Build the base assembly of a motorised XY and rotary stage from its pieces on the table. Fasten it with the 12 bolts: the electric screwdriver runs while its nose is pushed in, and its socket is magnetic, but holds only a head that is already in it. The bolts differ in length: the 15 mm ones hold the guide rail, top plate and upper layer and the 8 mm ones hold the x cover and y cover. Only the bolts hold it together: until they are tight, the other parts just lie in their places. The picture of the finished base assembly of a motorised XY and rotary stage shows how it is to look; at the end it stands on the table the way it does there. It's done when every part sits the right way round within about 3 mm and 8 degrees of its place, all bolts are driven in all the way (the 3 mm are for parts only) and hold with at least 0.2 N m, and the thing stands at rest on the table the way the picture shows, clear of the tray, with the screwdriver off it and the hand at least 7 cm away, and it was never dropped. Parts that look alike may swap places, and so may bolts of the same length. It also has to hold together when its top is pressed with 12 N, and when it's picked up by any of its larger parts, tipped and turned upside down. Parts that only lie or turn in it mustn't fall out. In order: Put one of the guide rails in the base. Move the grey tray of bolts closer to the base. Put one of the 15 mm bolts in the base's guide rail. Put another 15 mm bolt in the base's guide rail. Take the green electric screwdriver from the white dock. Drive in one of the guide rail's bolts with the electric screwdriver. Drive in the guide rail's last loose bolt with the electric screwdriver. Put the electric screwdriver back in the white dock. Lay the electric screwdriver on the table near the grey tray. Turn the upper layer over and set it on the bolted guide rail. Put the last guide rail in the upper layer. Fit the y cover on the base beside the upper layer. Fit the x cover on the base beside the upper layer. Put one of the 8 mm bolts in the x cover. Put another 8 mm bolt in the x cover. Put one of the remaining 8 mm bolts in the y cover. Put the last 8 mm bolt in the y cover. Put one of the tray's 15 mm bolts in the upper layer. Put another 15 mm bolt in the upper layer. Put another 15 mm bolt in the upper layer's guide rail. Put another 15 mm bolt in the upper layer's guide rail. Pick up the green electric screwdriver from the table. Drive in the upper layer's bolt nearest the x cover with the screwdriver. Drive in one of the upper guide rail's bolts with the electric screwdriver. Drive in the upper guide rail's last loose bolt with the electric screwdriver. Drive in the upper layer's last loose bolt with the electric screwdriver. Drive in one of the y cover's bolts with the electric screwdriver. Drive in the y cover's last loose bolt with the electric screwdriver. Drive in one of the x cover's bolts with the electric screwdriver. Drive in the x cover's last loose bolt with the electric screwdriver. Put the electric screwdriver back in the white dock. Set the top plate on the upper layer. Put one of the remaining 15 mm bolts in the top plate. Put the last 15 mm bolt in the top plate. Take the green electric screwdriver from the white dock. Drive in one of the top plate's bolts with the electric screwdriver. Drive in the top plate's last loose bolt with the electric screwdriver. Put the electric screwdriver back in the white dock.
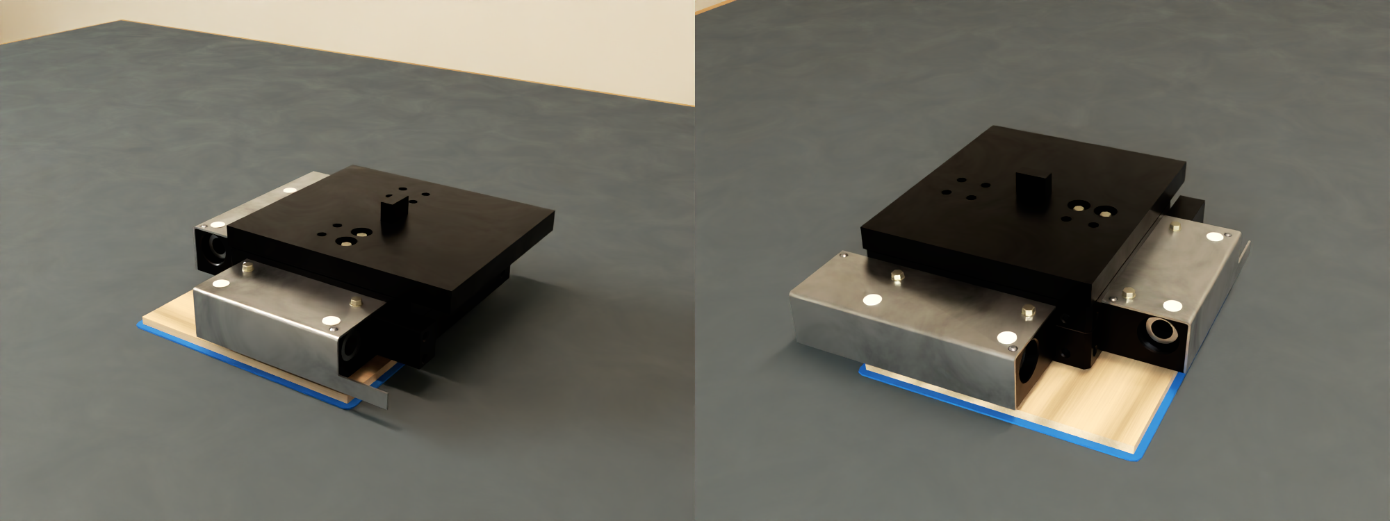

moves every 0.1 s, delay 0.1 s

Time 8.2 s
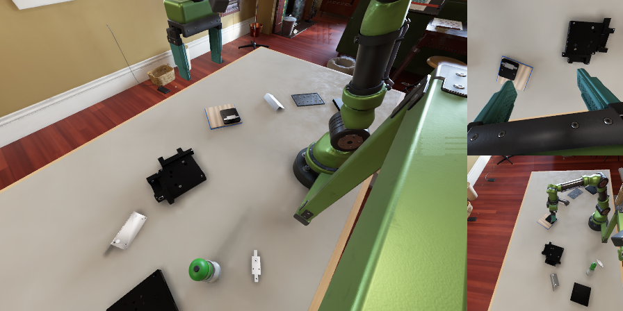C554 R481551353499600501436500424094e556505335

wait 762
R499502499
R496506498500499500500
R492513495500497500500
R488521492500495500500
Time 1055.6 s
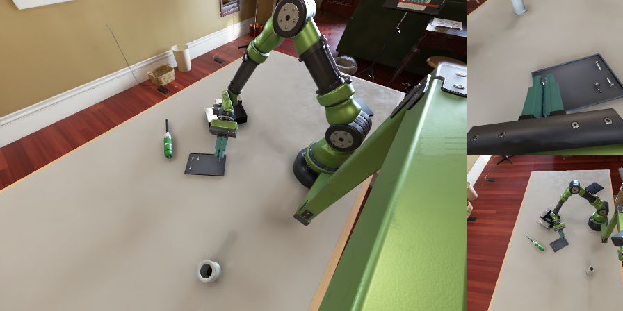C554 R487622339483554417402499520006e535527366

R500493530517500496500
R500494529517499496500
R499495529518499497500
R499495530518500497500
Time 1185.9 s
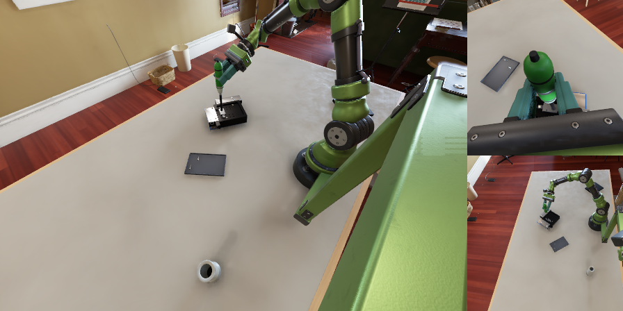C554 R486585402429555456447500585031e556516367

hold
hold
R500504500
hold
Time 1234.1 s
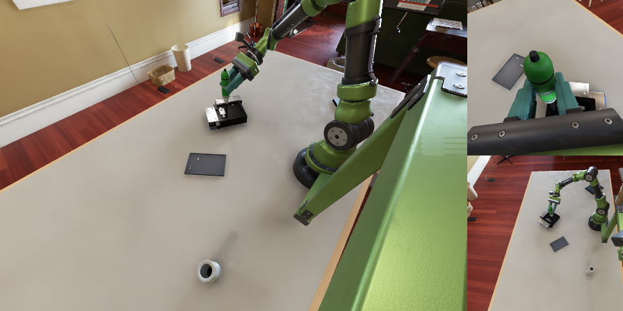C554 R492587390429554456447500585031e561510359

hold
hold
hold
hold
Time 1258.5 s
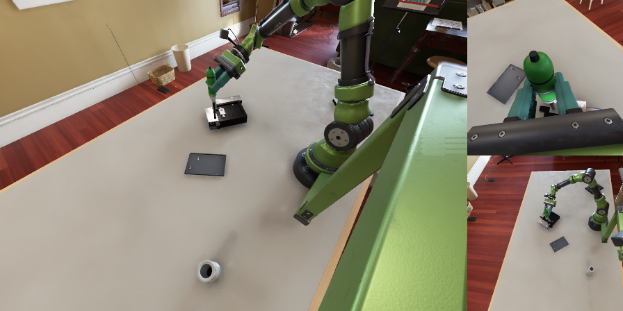C554 R480584388429554455446499584031e556511359

hold
hold
hold
hold
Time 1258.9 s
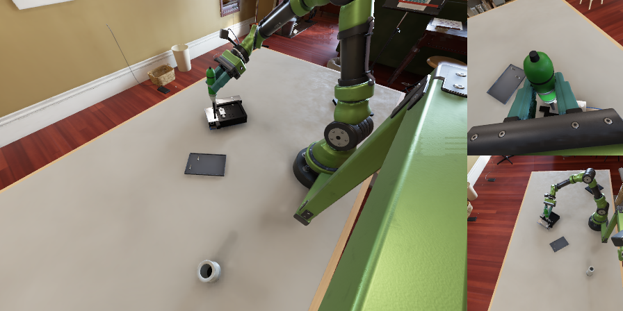C554 R480584388429554455446499584031e556511359

hold
hold
hold
hold
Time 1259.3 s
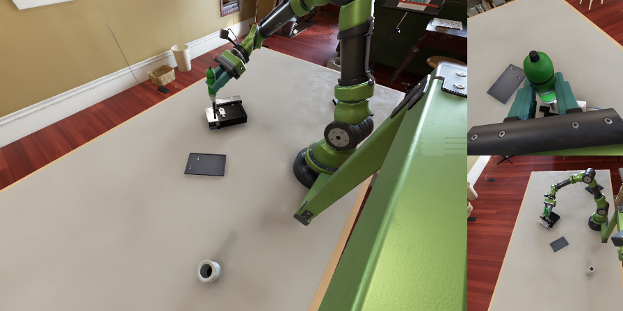C554 R480584388429554455446499584031e556511359

hold
hold
hold
hold
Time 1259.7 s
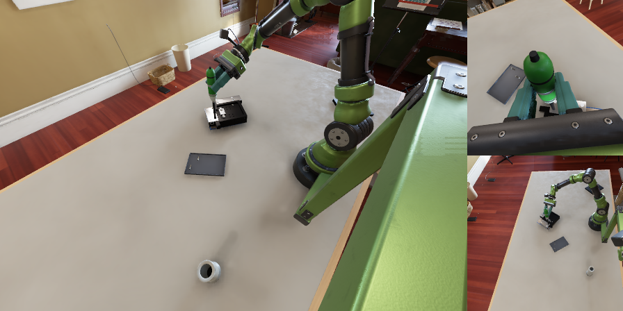C554 R480584388429554455446499584031e556511359

hold
hold
hold
hold
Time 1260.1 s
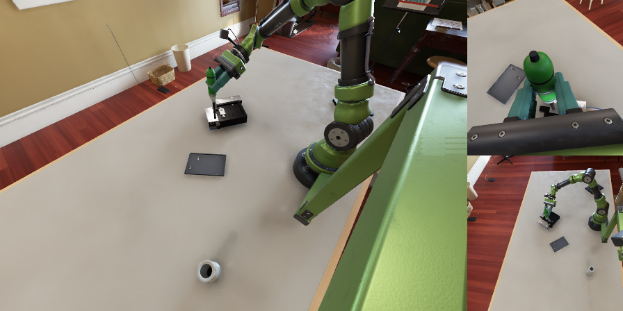C554 R480584388429554455446499584031e556511359

hold
hold
hold
hold
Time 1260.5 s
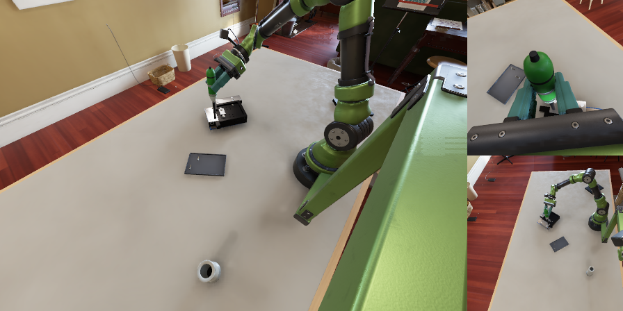C554 R480584388429554455446499584031e556511359

hold
R500503501
R500501501
R500498500
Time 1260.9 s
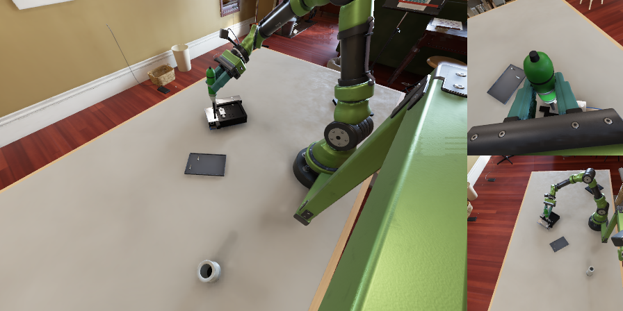C554 R480584388429554455446500584031e556511359

R500494500
R499490500
R497486500
R496487500500500500500
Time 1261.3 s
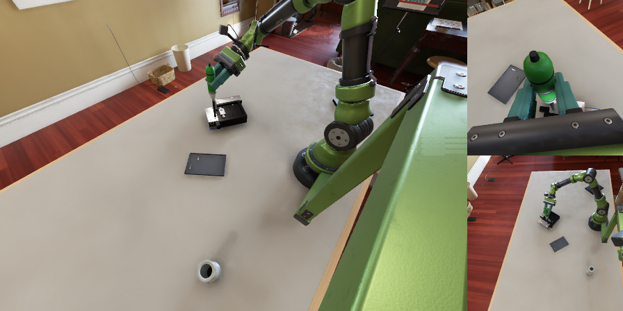C554 R480581388429555456446498584031e557511358

R496491500
R497494500500500500500
hold
hold
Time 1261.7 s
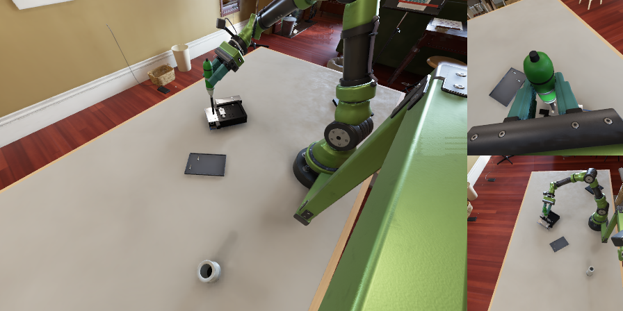C554 R478578388429555456447499584031e557510357

hold
hold
hold
hold
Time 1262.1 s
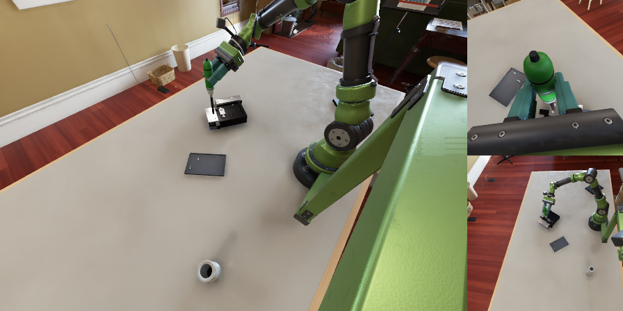C554 R478578388429555456447499585031e557510357

hold
hold
hold
hold
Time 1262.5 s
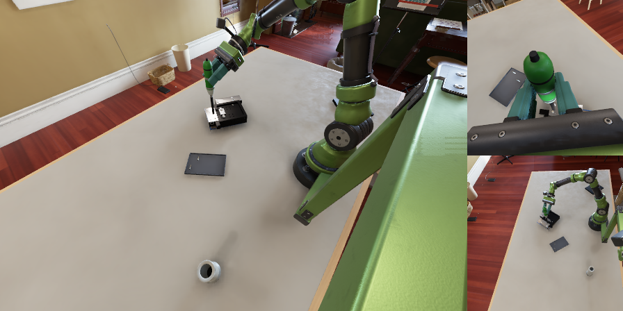C554 R478578388429555456447499585031e557510357

hold
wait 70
R500500499
R500501498501500499500
R499502497503500498500
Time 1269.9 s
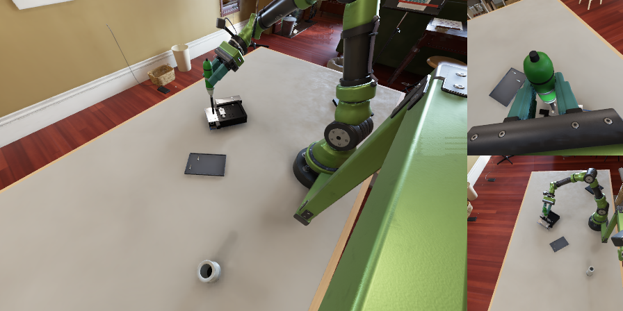C554 R478578388429555456447499585031e557510357

R498505494504500497500
R498507492505500497500
R498507493505500497500
R498506494504500497500
